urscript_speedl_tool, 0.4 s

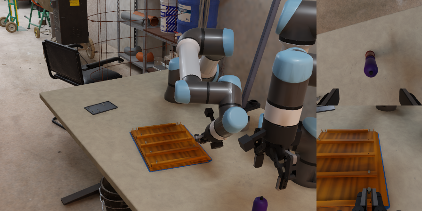R 205 679 1146, -21 69 69, 96 -1 29, 6. L 288 491 679, 0 100 0, -32 0 95, 85. Camera 1547, 2 43 90, 100 -4 0

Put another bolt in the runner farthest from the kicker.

speedl(in_tool([-0.033, 0.008, 0.012, 0.03, 0.03, -0.03]), a=5) # right
rq_move(236) # right
speedl(in_tool([0.000, 0.000, 0.000, 0.00, 0.00, 0.00]), a=5) # left
rq_move(0) # left
